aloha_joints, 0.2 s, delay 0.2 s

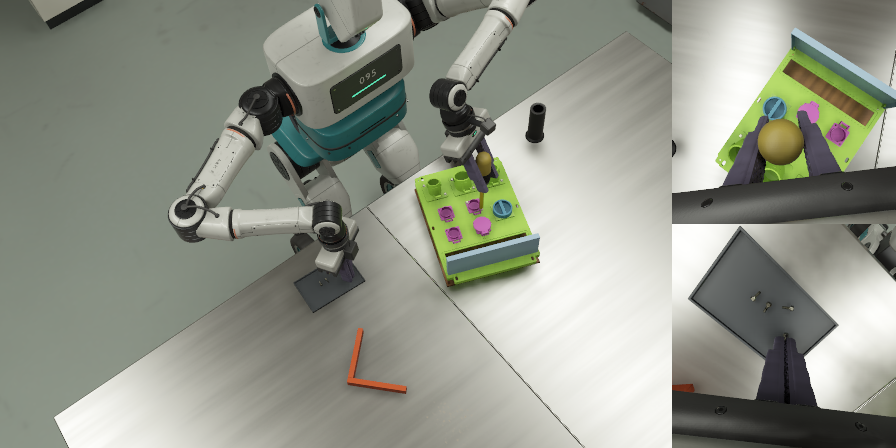R joints 85 67 -87 121 -93 87 -156, 393 -282 16, 4 3 -100, -50 87 1, 2. L joints 128 18 -110 102 -78 80 -83, 482 72 175, 36 12 -93, 32 -95 0, 35. Torso joints 223. Base. Camera 1211 -631 1663, -49 21 -85, 58 80 -14
[2.230, 0.316, -1.917, 1.784, -1.368, 1.391, -1.444, 0.27, 1.479, 1.170, -1.511, 2.106, -1.631, 1.521, -2.726, 0.01, 0.223, 0.000, 0.000, 0.000]

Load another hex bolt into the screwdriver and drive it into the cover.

[2.235, 0.394, -1.805, 1.816, -1.327, 1.323, -1.499, 0.18, 1.503, 1.164, -1.442, 2.061, -1.494, 1.525, -2.495, 0.00, 0.223, 0.000, 0.000, 0.000]
